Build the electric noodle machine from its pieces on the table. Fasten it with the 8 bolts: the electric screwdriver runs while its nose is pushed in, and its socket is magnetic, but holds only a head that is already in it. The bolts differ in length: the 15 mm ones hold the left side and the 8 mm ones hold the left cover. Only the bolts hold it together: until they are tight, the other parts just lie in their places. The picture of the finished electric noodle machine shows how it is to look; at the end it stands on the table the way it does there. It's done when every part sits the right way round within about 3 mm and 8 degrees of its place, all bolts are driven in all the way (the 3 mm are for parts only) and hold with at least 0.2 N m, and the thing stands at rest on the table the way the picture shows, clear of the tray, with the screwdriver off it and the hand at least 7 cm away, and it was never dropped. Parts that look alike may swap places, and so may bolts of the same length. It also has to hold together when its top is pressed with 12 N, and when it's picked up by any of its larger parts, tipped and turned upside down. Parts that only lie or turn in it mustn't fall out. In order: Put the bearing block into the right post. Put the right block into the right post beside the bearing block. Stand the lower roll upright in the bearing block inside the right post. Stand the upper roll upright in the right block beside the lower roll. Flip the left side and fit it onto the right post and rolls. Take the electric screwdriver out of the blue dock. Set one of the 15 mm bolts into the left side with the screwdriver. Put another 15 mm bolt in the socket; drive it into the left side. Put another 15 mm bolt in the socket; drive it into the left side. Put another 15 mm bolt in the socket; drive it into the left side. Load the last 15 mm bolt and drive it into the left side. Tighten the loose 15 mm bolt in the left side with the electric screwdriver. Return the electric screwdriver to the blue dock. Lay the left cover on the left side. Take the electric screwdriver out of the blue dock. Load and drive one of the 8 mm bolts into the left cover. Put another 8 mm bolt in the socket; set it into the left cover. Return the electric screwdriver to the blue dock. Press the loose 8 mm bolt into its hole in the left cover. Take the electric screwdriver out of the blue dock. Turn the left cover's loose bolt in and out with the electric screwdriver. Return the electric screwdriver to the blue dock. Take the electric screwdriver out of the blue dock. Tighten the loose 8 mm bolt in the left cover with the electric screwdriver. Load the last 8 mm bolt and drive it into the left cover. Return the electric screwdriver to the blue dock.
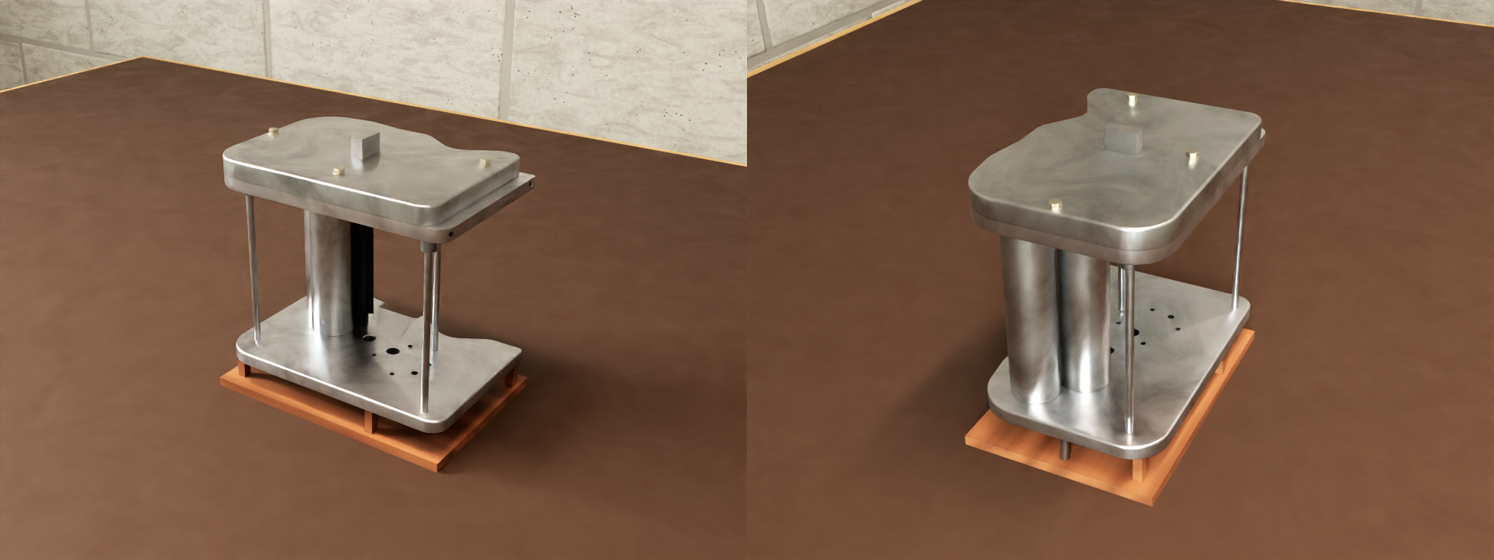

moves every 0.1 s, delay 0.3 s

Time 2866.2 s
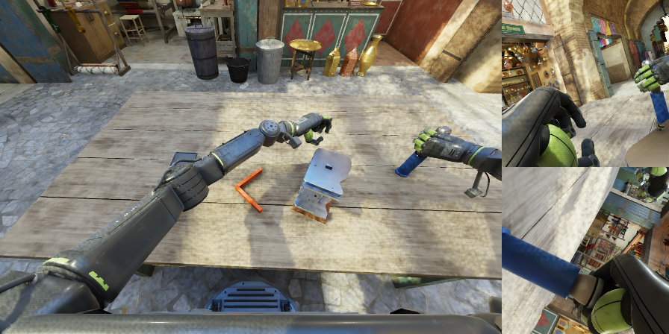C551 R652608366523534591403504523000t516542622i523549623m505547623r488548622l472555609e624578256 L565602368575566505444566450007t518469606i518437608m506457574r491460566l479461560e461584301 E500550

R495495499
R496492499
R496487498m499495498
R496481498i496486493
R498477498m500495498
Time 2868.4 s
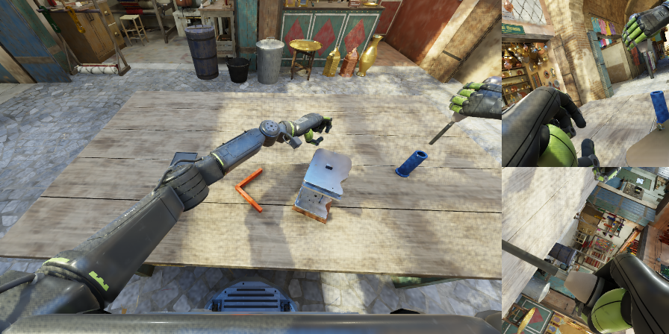C550 R650572369524534591403504524000t515543622i520551624m504545622r488547622l473555609e626566258 L564604371575566504444566451007t518469606i518437608m506457574r491460566l479461560e459585306 E500550

Ri499480490l499500500
hold
hold
Rt504525488l501499500
hold
hold
Rl501499500
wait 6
Ri498480489
hold
Rt504524488
hold
hold
hold
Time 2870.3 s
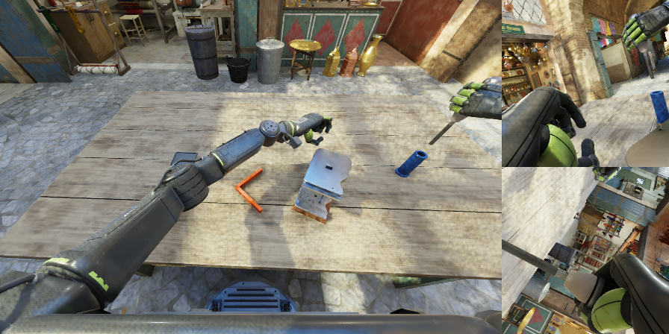C550 R650572369524534591403504524000t515543622i521550624m504545622r488547622l473554609e626566258 L564604371575566504444566451007t518469606i518437608m506457574r491460566l479461560e459585306 E500550

hold
hold
hold
hold
hold
Ri498480489
hold
hold
hold
hold
hold
hold
hold
hold
Rt504524489
hold
Ri498479489
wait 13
Rl500499500
hold
Ri498479488
hold
Rl501499500
hold
hold
hold
Re495509508
Re493514511
Rt505524488e493513511
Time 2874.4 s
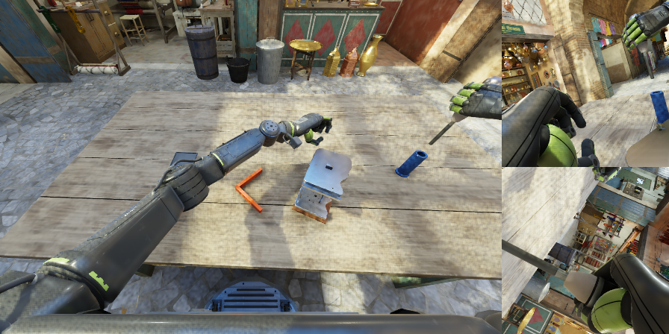C550 R650572369524534591403504524000t515543622i521550624m504545622r488547622l472554609e626566258 L564604371575566504444566451007t518469606i518437608m506457574r491460566l479461560e459585306 E500550

Re493511511
Rl500499499e493511512
Re492511513
R497496498t505524489e493509512
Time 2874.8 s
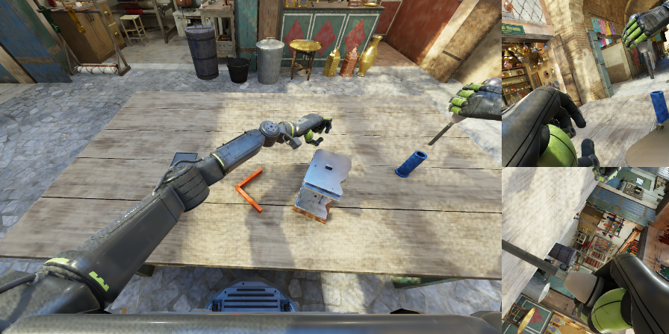C550 R650572369524534591403504524000t515543622i521550624m504544622r488547622l472554609e624571261 L564604371575566504444566451007t518469606i518437608m506457574r491460566l479461560e460585306 E500550

R495491498500499500500i498479488l501500500
R491486496
R487477494501498500500
R481472492502497500500
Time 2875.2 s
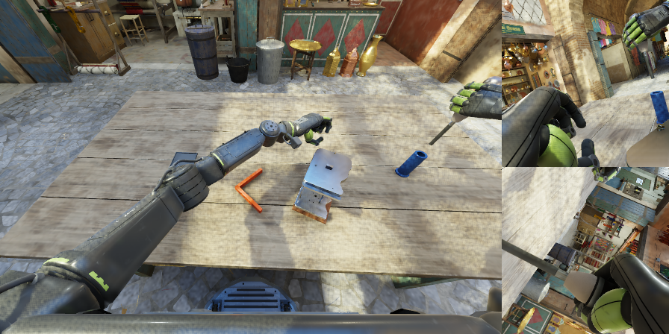C550 R650571369524533591403504524000t515543622i521550624m504544622r488547622l472553608e621575265 L564604371575566504444566451007t518469606i518437608m506457574r491460566l479461560e459585306 E500550

R473473490502495500500
R466478488503494500500
R460483487504493500500
R455489487504492500500
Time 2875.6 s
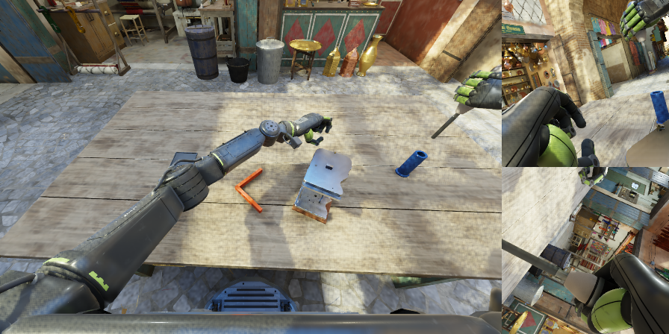C550 R644562367520532593402503521000t515542622i520550624m504544622r488547622l473553609e622575264 L564604371575566504444566451007t518469606i518437608m506457574r491460566l479461560e459585306 E500550

R453491487504492500500l499500500
R453491487505492500500
R453493486505491500500
R452495486505491500500e495515494
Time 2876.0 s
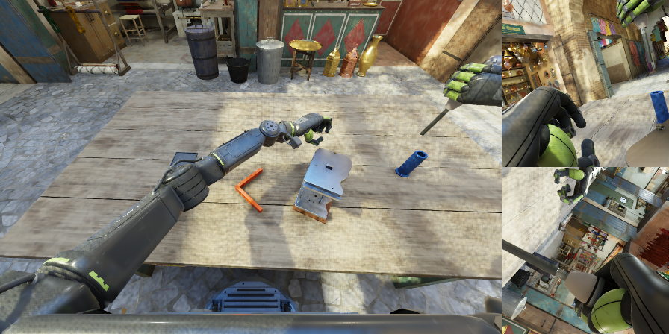C550 R626556362511526596401502510000t515542622i520550624m504544622r488547622l473553609e622579259 L564604371575566504444566451007t518469606i518437608m506457574r491460566l479461560e460585306 E500550

R452497486504492499500l501500500
R452499486504491499500
R452500487505491500500
R452501489505491500500
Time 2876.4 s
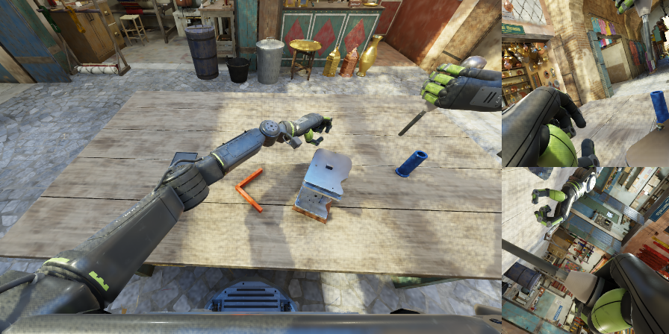C550 R606554357499518598400503499000t515542622i520550624m504544622r488547622l472554609e620586255 L564604371575566504444566451007t518469606i518437608m506457574r491460566l479461560e460585306 E500550

R453502489504492500500
R455503488504492500500e491513500
R459507489504492500500
R464511490504493499500
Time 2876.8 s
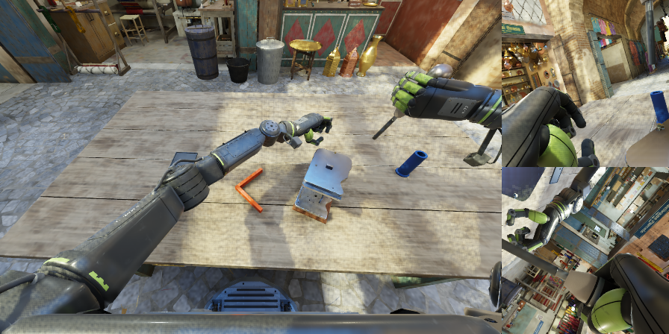C550 R585555353487511599401504487000t515542622i520550624m504544622r488547622l472554609e617593255 L564604371575566504444566451007t518469606i518437608m506457574r491460566l479461560e460585306 E500550

R471514493503494499500
R479515495501496500500
R486512497501498500500
R492509498500499500500
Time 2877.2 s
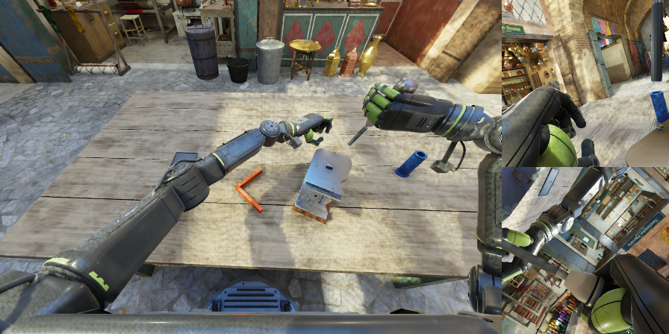C550 R569559349478505597403506477000t515542622i520550624m504544622r488547622l472554609e612599255 L564604371575566504444566451007t518469606i518437608m506457574r491460566l479461560e460585306 E500550

R497505499l499500500
R499502500
R499500500
Rl501499500
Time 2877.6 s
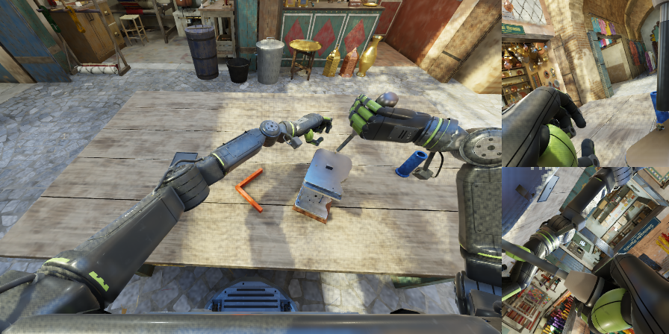C550 R564564348475504597403506475000t515542622i520550624m504544622r488547622l472554609e609604253 L564604371575566504444566451007t518469606i518437608m506457574r491460566l479461560e460585306 E500550

Ri498478488
R499498498t505524489
hold
hold
hold
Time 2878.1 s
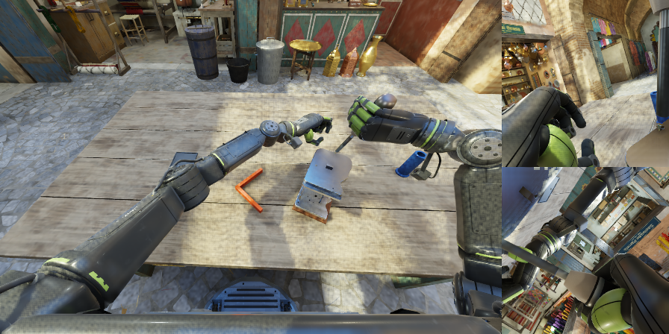C550 R564565349475504597403506474000t515542622i521550624m504544622r488547622l472554609e609605253 L564604371575566504444566451007t518469606i518437608m506457574r491460566l479461560e460585306 E500550

hold
hold
hold
hold
hold
hold
hold
Ri497478487
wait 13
Ri497478487
hold
hold
hold
hold
hold
hold
Ri497477487
hold
hold
hold
hold
Rt506524489
hold
Rl501500500
hold
hold
hold
hold
Rl499500500
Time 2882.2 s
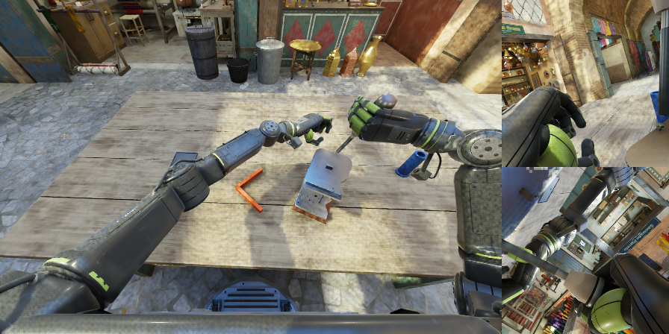C550 R564565348475504597403506474000t515542622i521549624m504544622r488547622l473554609e609605253 L564604371575566504444566451007t518469606i518437608m506457574r491460566l479461560e460585306 E500550

hold
hold
Rl501500500
hold
hold
hold
hold
hold
Rl499500500
hold
hold
Rl501499500
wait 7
Rl499500500
hold
hold
Rl501499500
hold
hold
hold
hold
hold
Rl500499500
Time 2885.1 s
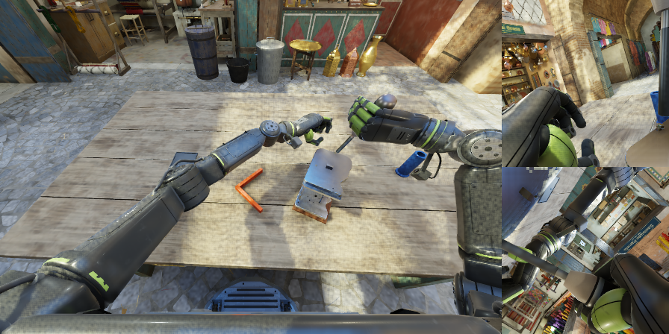C550 R564565348475504597403506474000t516542623i521549624m504544622r488547622l473554609e609605253 L564604371575566504444566451007t518469606i518437608m506457574r491460566l479461560e460585306 E500550

hold
hold
hold
hold
hold
Rt506523489
hold
hold
Rt506523490
hold
hold
hold
Rt506524489
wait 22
Rl501499500
hold
hold
Rl500499499
hold
hold
Ri498477486l499501500
hold
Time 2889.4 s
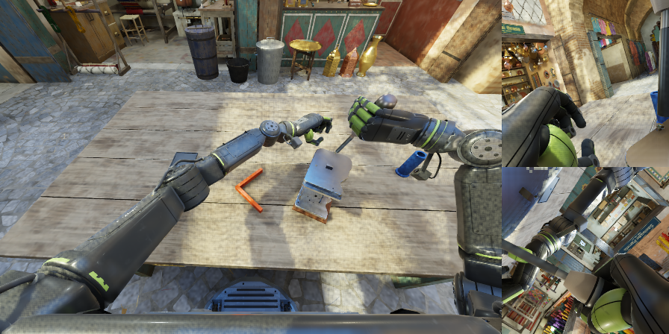C550 R564565348475504597403506474000t516542623i521549624m504544622r488547622l473552609e609605253 L564604371575566504444566451007t518469606i518437608m506457574r491460566l479461560e460585306 E500550

hold
Rl501500500
hold
hold
hold
Rl500501500
hold
Rl499501500
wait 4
